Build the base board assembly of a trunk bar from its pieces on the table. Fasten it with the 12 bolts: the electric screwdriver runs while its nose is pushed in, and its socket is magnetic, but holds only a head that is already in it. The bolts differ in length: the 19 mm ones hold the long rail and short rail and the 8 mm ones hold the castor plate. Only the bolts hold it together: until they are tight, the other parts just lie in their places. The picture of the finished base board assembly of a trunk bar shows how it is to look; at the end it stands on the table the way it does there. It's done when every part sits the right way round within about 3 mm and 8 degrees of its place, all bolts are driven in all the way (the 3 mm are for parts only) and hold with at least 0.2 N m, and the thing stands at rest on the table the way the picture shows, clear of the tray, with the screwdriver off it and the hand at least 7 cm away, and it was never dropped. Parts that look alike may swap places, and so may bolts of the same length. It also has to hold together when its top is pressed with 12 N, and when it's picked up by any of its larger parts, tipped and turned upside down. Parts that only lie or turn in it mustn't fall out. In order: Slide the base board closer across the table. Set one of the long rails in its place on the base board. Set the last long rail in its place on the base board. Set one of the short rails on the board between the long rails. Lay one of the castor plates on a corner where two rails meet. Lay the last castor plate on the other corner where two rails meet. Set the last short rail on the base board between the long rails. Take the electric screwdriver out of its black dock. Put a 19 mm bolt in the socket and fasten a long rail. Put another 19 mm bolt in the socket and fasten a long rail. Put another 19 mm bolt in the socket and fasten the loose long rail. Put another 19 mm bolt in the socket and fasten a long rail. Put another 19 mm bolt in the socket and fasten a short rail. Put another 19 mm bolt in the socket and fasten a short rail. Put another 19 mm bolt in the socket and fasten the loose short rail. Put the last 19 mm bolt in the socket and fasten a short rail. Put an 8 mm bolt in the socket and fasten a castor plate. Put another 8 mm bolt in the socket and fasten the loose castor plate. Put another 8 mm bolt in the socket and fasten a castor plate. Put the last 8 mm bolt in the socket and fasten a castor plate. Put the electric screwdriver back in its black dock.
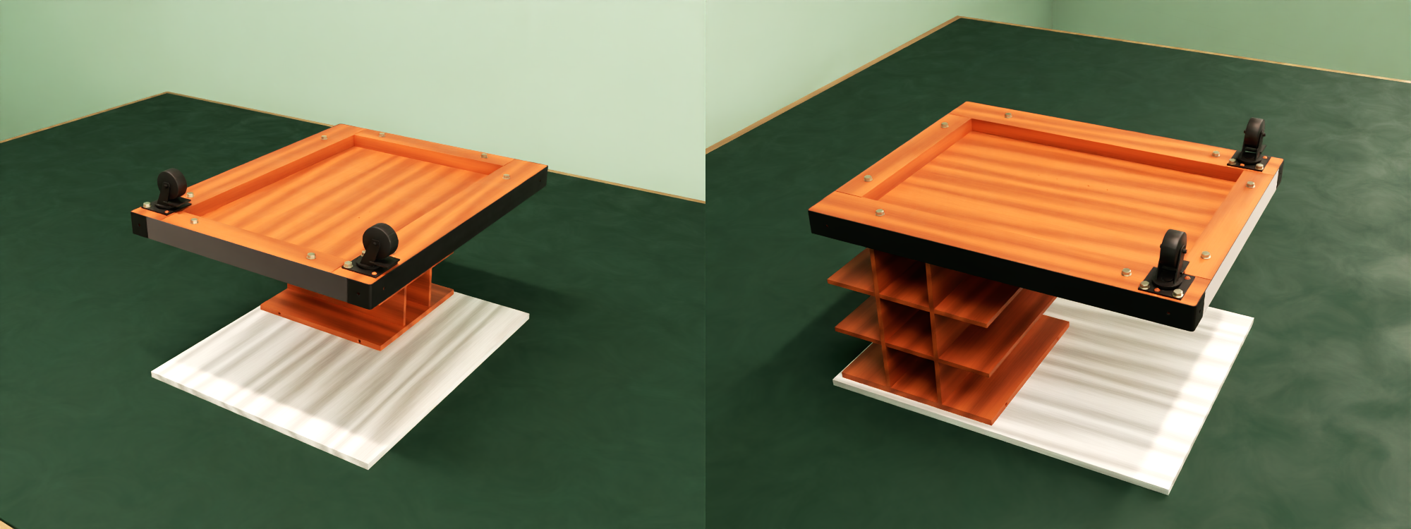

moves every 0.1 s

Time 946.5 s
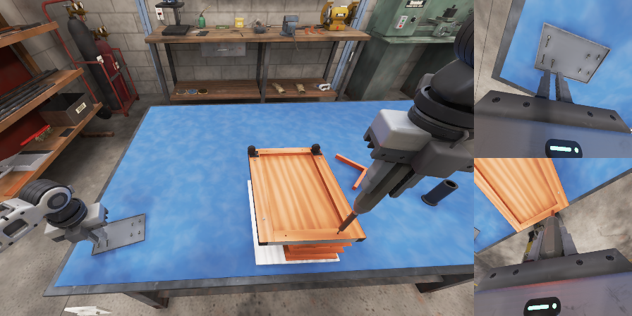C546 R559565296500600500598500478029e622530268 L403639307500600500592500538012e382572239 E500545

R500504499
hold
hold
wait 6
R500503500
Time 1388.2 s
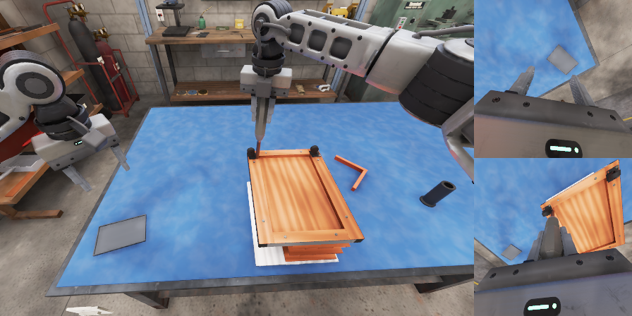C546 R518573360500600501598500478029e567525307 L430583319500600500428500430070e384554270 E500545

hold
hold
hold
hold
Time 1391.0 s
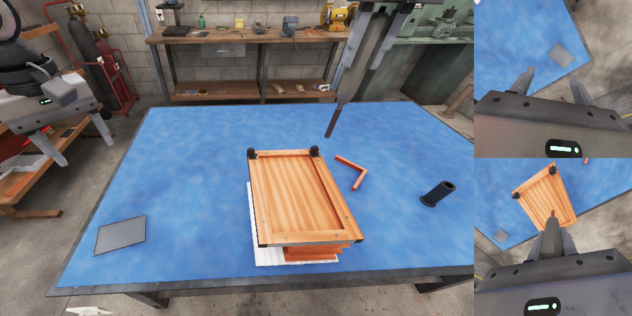C546 R553529333499600500598501478029e599496283 L429563319500600500429500430070e382539274 E500545

hold
hold
R500499500
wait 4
R500500500 L500501500
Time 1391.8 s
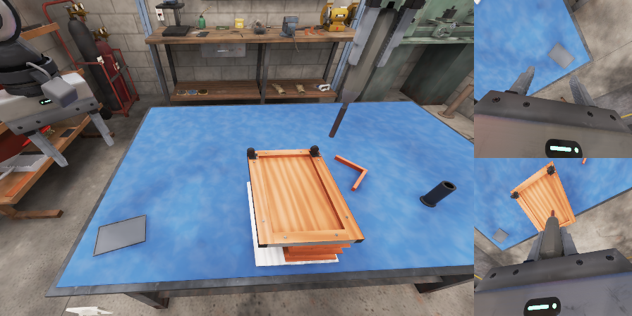C546 R554528333499600500598501478029e600495282 L429564318500600500429500430070e382539273 E500545

R500504500 L500505500
R500511500e500512500 L500512500e500512500
R500519500e499521500 L500520500e500521501
R499525500e498527500 L500525500e500527501
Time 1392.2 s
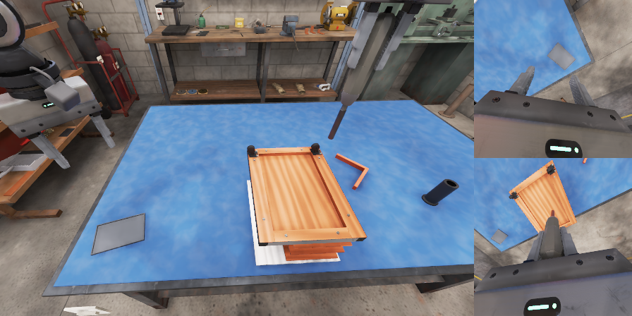C546 R554529333499600500598501478029e600496282 L429565319500600500429500430070e382540273 E500545

R499527500e498530499 L500528500e500530501
R500530499e498533499 L500532499e500533501
R500532499e497534498 L500533499e499533501
R500531500e496533497 L500531500e499531501
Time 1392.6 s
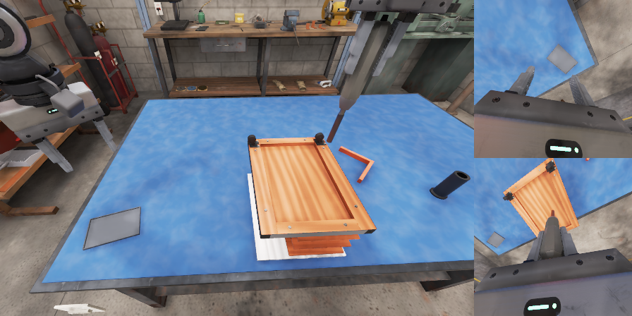C546 R554532333500600500598500478029e601498283 L429568318500600500429500430070e382543273 E500545

R500527500e494531496 L500528500e499528502
R500522500e493526495 L500523500e498524502
R500515499e493520494 L500517500e498517502
R500508499e493513494 L500509500
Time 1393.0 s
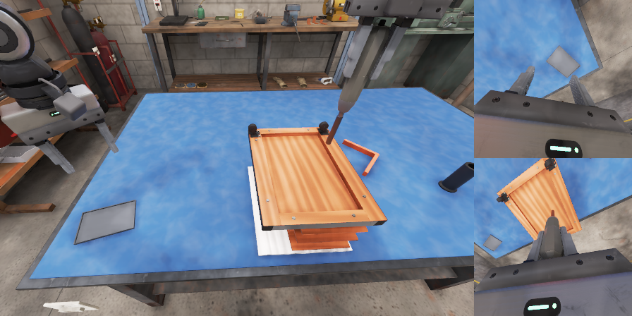C546 R554532333499600500598500478029e601499283 L429568318500600500428500430070e382543273 E500545

Le498503502
Re496501497
R500498500
hold
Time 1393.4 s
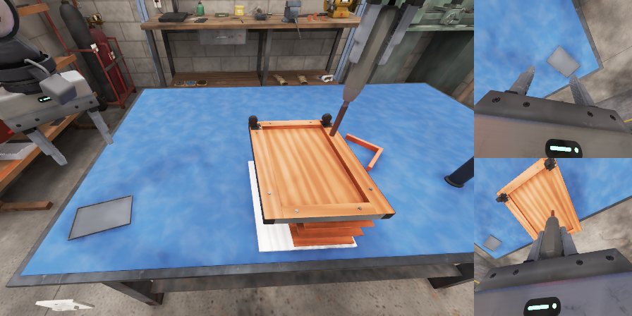C546 R554527333499600500598501478029e600495282 L429563319500600500429500430070e382538273 E500545

R500501500
hold
hold
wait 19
R501499499 L501500500 B500500496
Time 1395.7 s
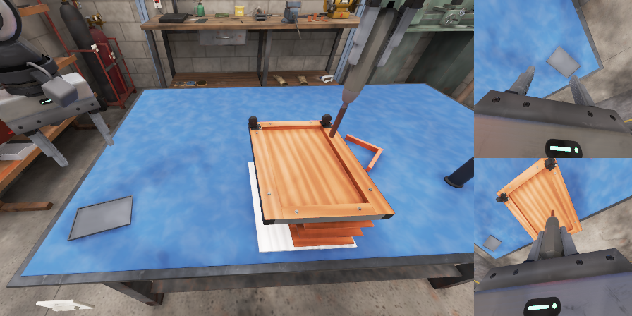C546 R554528333499600500598501478029e600495282 L429563319500600500429500430070e382538273 E500545

R504499498500501500500 L503500502 B500500489
R509499496500503500500 L507500505500502500500 B500500481
R512499494500503500500 L510500507500503500500 B500500474
R513499494500503500500 L511500508500503500500 B500500468
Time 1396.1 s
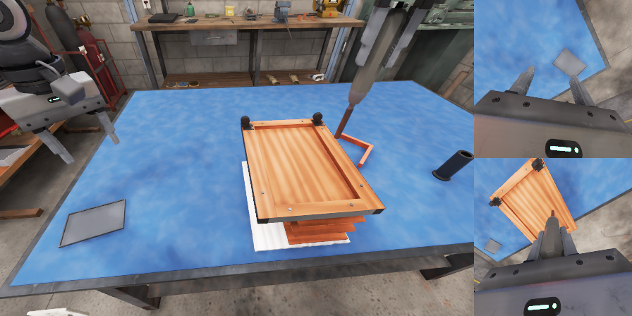C546 R557528331499600500597500475029e602496280 L432563320500600500427500432070e384539276 E500545

R512499494500503500500 L511500507500503500500 B500500461
R511499494500503500500 L511500507500503500500 B500500455
R511499493500503500500 L511500507500503500500 B500500449
R511499493500503500500 L510500506500503500500 B500500444
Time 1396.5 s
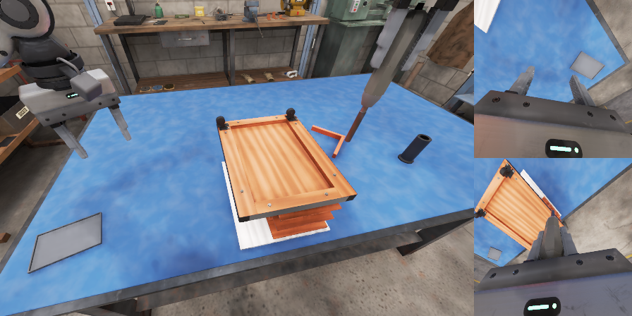C546 R561528329499600500596501471029e607497275 L436564323500600499424500435070e389539283 E500545

R510499494500503500500 L510500506501503500500 B500500438
R510499494500503500500 L509499505501503500500 B500500433
R509499494 L509499505500503500500 B500500429
R508499495500502500500 L508500504 B500500425
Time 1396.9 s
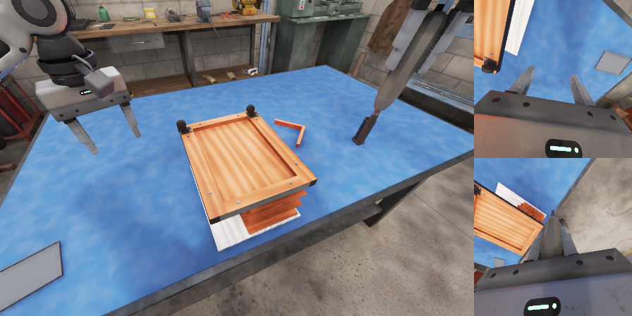C546 R566528326499600500594501467029e609498274 L441563326500600500421500438070e390539284 E500545

R506498496500502500500 L507501504500502500500 B500500422
R506498496500502500500 L506500503 B500500419
R505499496 L505500503 B500500417
R505499496500501500500 L505500502500501500500 B500500415
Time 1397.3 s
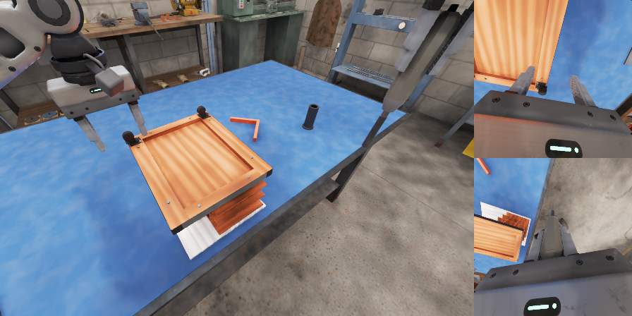C546 R568528324499600500594501465029e611499272 L443564327500600500420500440070e393540287 E500545

R503499497 L504500502 B500500414
R502499498 L502499501501501500500 B500500414
R501499499 B500500414
B500500415
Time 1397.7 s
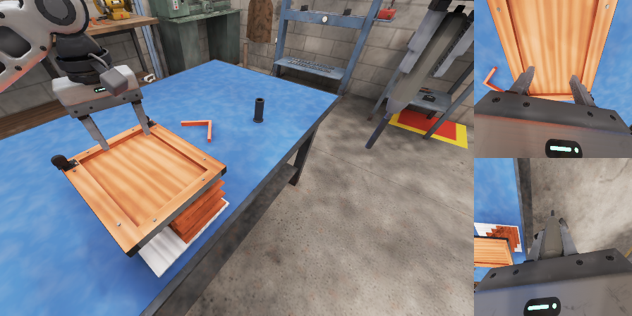C546 R570528324499600500593501464029e612500271 L444563328500600500419500441070e393539287 E500545

L500500499500500500500 B500500416
R498499501 L499500499 B500500418
R497499501 L497500498 B500500421
R496499502 L496500498500499500500 B500500424
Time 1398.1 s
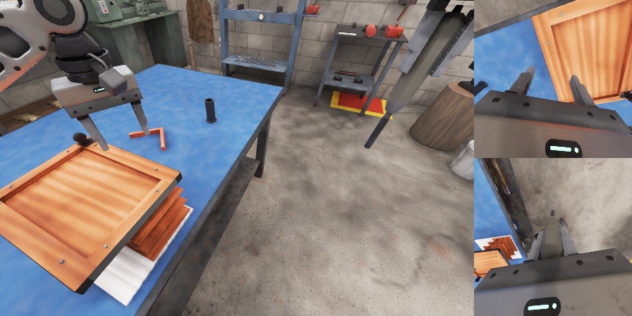C546 R569528324499600500593501464029e611499272 L444563328500600500419500441070e393539287 E500545

R495498503500499499500 L495500497 B500500427
R494498503500498499500 L494500497500498500500 B500500431
R494499503500498500500 L493500496500498500500 B500500436
R493499504500498500500 L493500496500498500500 B500500441
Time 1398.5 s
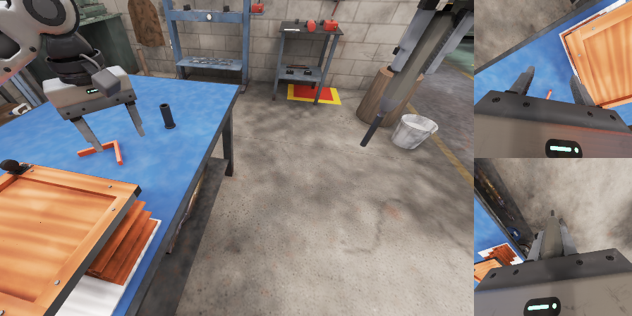C546 R567528325500600500594500466029e610499273 L442563326500600500421500439070e391539285 E500545

R492499505500498500500 L492500495500498500500 B500500447
R490499506500498500500 L491501495500498500500 B500500452
R489499506500497500500 L490501494500497500500 B500500458
R490499506501497500500 L490500494500497500500 B500500465
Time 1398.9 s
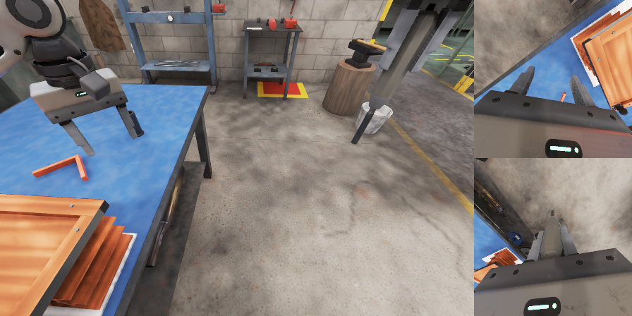C546 R564528327500600499595500469029e608498275 L439564325500600500422500437070e389540284 E500545

R489499506501497500500e493495505 L490499493500497500500 B500500472
R488499506500497500500 L489500493500497500500 B500500479
R488498506500497500500 L489500493500497500500 B500500485
R488499506500497500500 L489500492500497500500 B500500492
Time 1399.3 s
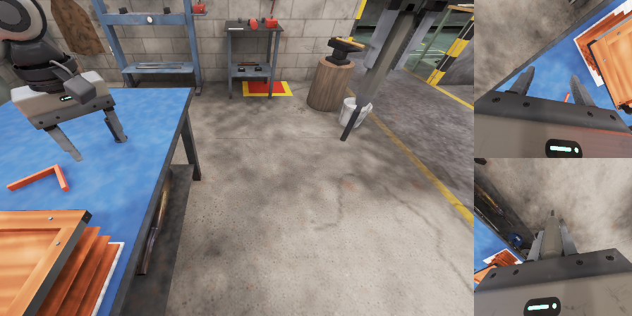C546 R558528330500600500596500474029e604496279 L434564321500600500426500433070e385539278 E500545

R488499506500497500500 L489500492500497500500 B502500498
R488499505500497500500 L490500493500497500500 B508500501
R491499504 L493500496 B517500500
R497500503500499500500 B526500500
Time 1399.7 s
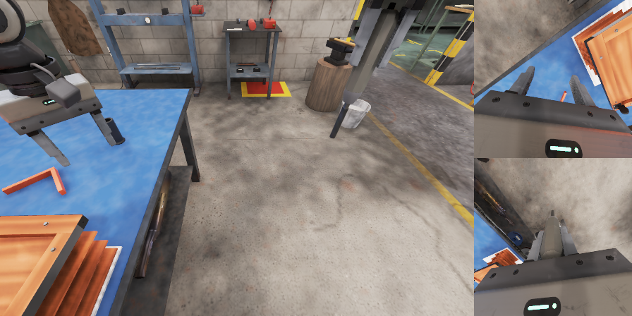C545 R554528333500600500597500477029e600496282 L430564319500600500428500430070e382539274 E500545

R500500502 L499501500 B534500500
B541500500
B547500500
B553500500
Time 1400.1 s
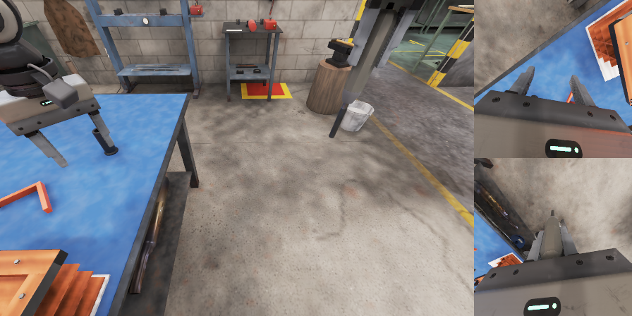C546 R554528333500600500597500478029e600496282 L429564318500600500428500430070e382539273 E500545

B559500500
B564500499
L500500501 B567500500
B570500500
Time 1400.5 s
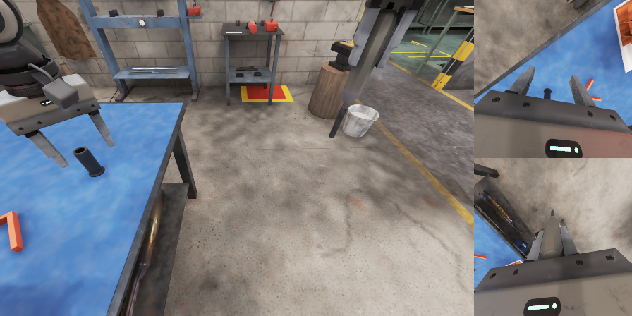C546 R554528333500600500597500478029e600496282 L429564318500600500428499430070e382539273 E500545

B572500500
B572500500
B571500500
B570500500
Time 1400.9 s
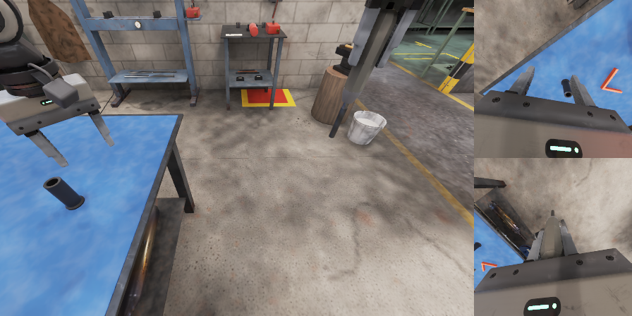C546 R554528333500600500597500478029e600496282 L429564318499600500428499430070e382539273 E500545

B568500500
B565500500
B560500500
B555500500
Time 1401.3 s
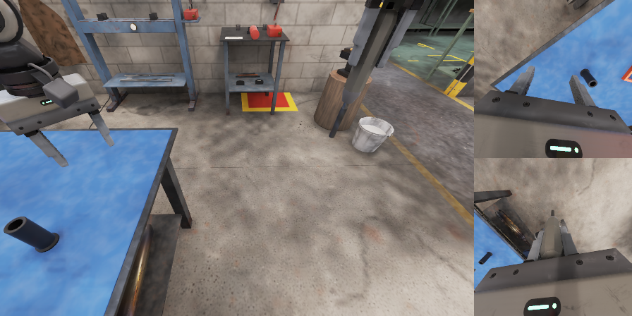C546 R554528333500600500597500478029e600496285 L429564318499600500428499430070e382539276 E500545

B549500500
B542500500
B534500500
B527500500
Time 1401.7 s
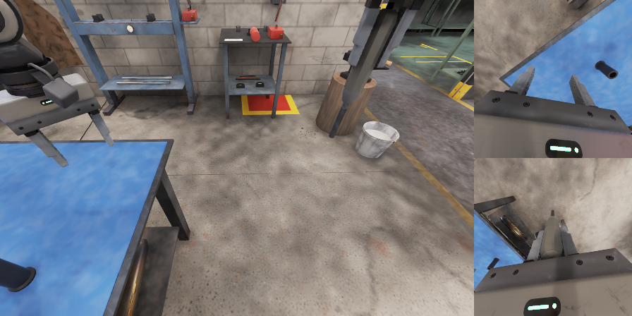C546 R554528333500600500597500478029e600496282 L429564318499600500428499430070e382539273 E500545

B519500500
B511500500
B503500501
R498498499 L499499497500499500500 B500500506
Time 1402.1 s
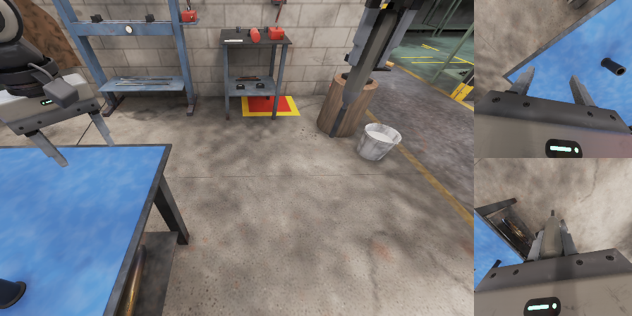C546 R554528333500600500597500478029e600496282 L429564318499600500428499430070e382539273 E500545

R494499502500499500500 L495500495500498500500 B499500515
R488499505500497500500 L490501493500497499500 B500500524
R485499506500496500500 L488501491500496499500 B500500532
R485499506500496500500 L487500490500496500500 B501500540
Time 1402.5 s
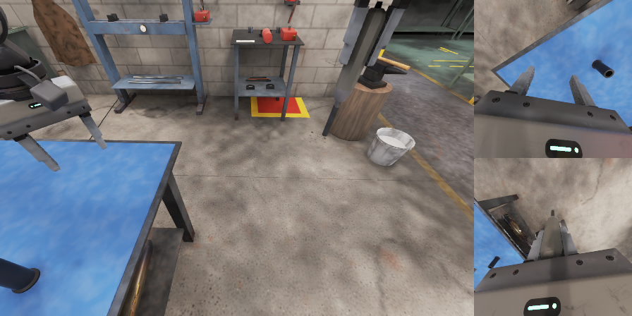C546 R550528334500600500598500480029e596495286 L427564316500600500431500428070e379538267 E500545

R486499506500496500500 L488499490500497500500 B501500547
R485499506501496500500 L489499491500497500500 B500500554
R486499504501497500500e488496504 L489500491500497500500 B500500560
R487499503500497500500 L490500490500497500500 B500500566
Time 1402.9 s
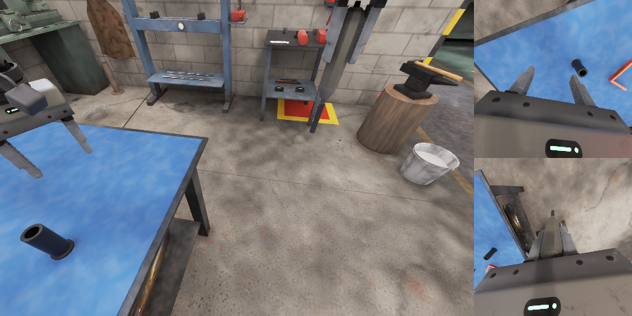C546 R544528337500600500599500486029e592494287 L421563312500600500435500424070e376537263 E500545

R488498504500497500500 L491500491500497500500 B500500571
R489499504 L492500493500497500500 B500500575
R491499503501498500500 L493500493500497500500 B500500579
R492499502500498500500 L494500494 B500500582
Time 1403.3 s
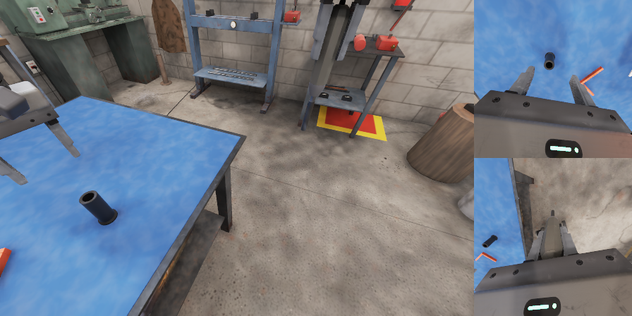C546 R539528339500600500599500490029e588493289 L418563309500600500438500421070e374536258 E500545

R493499501500498500500 L495500495500499500500 B500500584
R495499501 L496500496500499500500 B500500584
R498499501 B500500584
B500500583
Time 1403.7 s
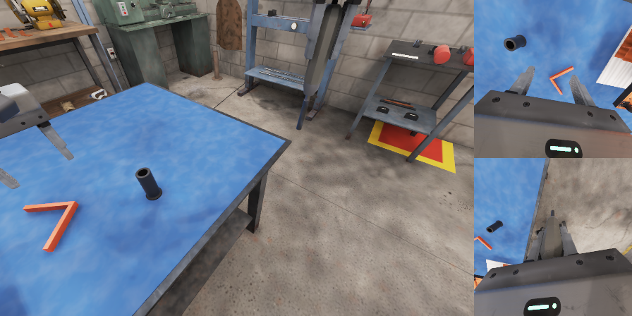C546 R537528339500600500600500492029e584493293 L416563307500600500440500420070e373535251 E500545

B500500582
R501499499 L501500501 B500500580
R503499498 L502500502 B500500576
R506499498500501500500 L504500503500501500500 B500500572
